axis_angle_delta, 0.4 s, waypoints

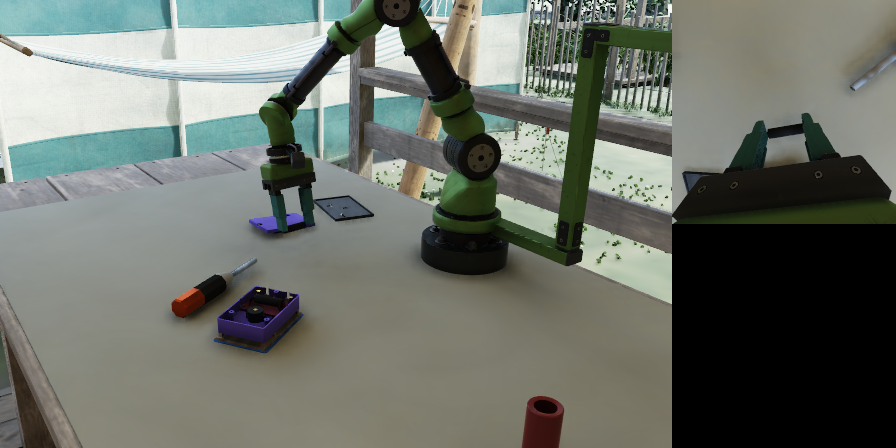R 264 -209 65, -5 19 -98, 100 -4 -6, 49. Camera 923 905 548, -53 -77 -35, -83 56 1

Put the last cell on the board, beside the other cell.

position: 13.0 9.5 1.5; rotation: -0.19 0.23 -0.95 28.4; gripper: 4.4
